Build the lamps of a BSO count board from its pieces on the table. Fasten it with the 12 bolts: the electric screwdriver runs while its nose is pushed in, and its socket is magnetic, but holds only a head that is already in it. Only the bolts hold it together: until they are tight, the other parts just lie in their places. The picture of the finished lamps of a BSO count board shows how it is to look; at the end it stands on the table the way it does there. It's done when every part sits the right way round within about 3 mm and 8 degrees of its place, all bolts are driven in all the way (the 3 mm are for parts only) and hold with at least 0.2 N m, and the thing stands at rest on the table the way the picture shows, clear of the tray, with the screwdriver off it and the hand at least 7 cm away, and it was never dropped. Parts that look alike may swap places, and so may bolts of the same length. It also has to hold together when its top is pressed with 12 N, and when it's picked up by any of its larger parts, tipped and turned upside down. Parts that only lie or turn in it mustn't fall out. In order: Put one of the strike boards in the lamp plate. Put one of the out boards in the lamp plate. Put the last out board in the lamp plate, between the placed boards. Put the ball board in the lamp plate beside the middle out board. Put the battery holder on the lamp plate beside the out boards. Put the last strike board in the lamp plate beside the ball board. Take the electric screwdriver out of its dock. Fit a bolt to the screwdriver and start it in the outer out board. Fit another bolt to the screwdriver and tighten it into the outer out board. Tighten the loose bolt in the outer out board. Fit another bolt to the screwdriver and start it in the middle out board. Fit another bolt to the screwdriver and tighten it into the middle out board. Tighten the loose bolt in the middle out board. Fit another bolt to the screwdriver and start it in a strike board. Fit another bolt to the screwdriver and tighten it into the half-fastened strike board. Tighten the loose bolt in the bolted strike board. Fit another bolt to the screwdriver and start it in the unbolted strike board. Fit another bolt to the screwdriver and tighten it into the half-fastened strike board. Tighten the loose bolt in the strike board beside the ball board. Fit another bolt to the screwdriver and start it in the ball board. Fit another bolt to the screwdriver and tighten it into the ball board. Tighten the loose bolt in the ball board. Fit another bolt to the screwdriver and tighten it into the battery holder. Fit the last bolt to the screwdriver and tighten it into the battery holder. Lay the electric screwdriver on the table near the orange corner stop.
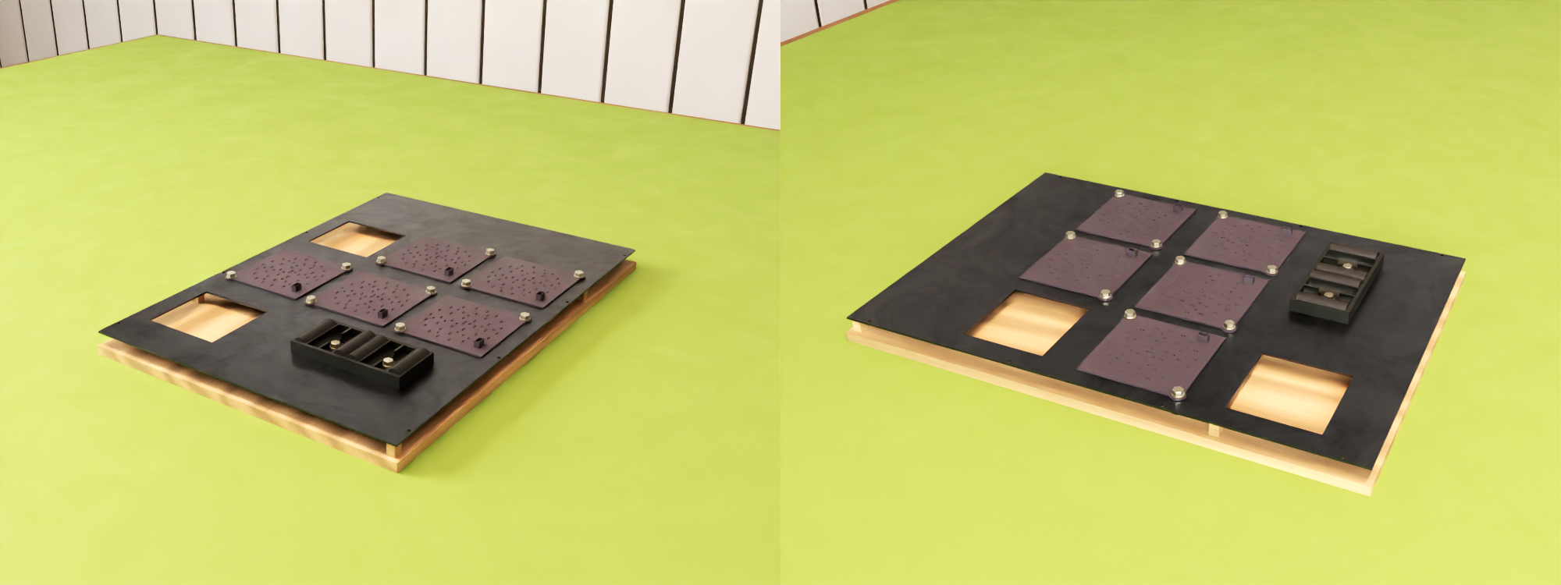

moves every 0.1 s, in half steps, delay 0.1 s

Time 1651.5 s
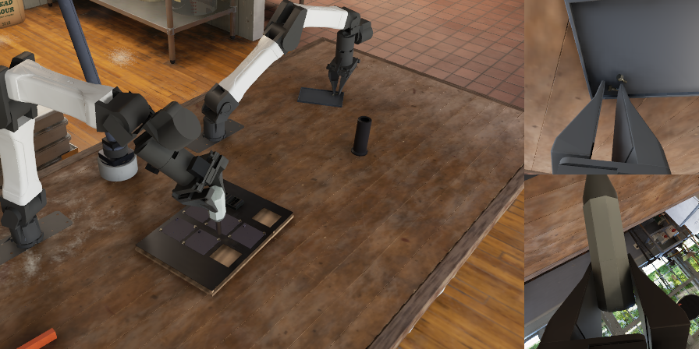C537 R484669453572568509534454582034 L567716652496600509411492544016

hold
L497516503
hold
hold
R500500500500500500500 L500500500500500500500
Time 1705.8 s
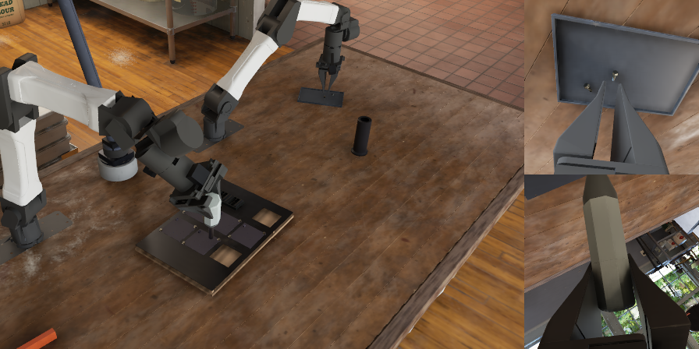C537 R482673453568573509538455581034 L558713647490599496403491522013

L496530499495504503500
L494530500
L496526499
L496522499498502501500
hold
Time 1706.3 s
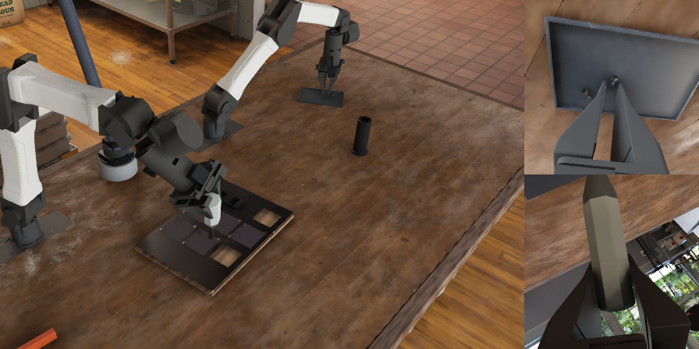C537 R482673453568573509538455581034 L558715647490599496403491524013

hold
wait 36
L497514497498502501497
hold
L496514499498500501497
hold
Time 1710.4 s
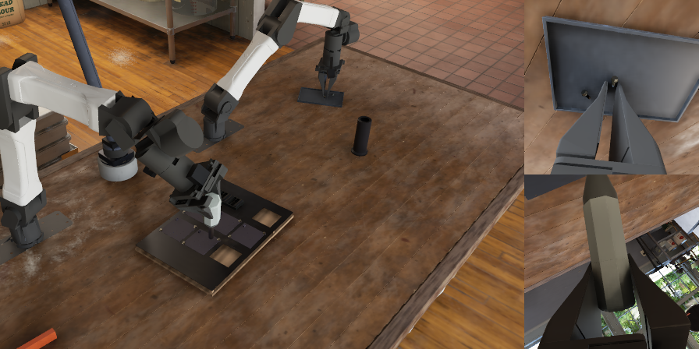C537 R482673453568573509538455581034 L558716647490599496403491524005

L497514497498502501497
hold
hold
hold
hold
L497514497498500501506
